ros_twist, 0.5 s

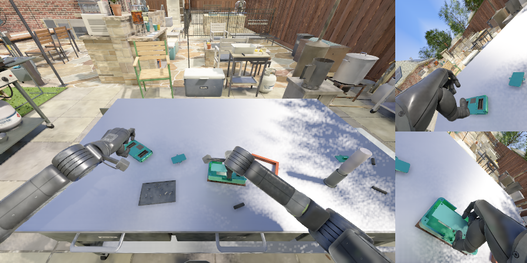R 491 -137 51, -1 -6 -100, 99 -14 0, 20, tips 17 22 107, 17 70 108, 6 45 65, -10 43 57, -22 41 52. L 511 266 186, 47 0 -88, -86 20 -46, 17, tips 17 -24 106, 17 -70 108, 6 -43 74, -10 -40 66, -22 -39 60. Base. Head 0 37. Camera 108 1 608, 76 0 -65, 0 -100 0

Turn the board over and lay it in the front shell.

right_twist: {linear: {x: 0.003, y: 0.000, z: -0.045}, angular: {x: -0.05, y: 0.01, z: 0.00}}
right_gripper: {position: 0.005}
right_thumb: {thumb_x: -0.002, thumb_y: 0.000, thumb_z: -0.002}
right_index: {index_x: 0.000, index_y: 0.000, index_z: 0.000}
right_middle: {middle_x: 0.000, middle_y: 0.000, middle_z: 0.000}
right_ring: {ring_x: 0.000, ring_y: 0.000, ring_z: 0.000}
right_little: {little_x: 0.000, little_y: 0.000, little_z: 0.000}
left_twist: {linear: {x: 0.000, y: 0.000, z: 0.000}, angular: {x: 0.00, y: 0.00, z: 0.00}}
left_gripper: {position: 0.018}
left_thumb: {thumb_x: 0.000, thumb_y: 0.000, thumb_z: 0.000}
left_index: {index_x: 0.000, index_y: 0.000, index_z: 0.000}
left_middle: {middle_x: 0.000, middle_y: 0.000, middle_z: 0.000}
left_ring: {ring_x: 0.000, ring_y: 0.000, ring_z: 0.000}
left_little: {little_x: 0.000, little_y: 0.000, little_z: 0.000}
cmd_vel: {linear: {x: 0.000, y: 0.000}, angular: {z: 0.000}}
head: {pan: 0.00, tilt: 0.00}
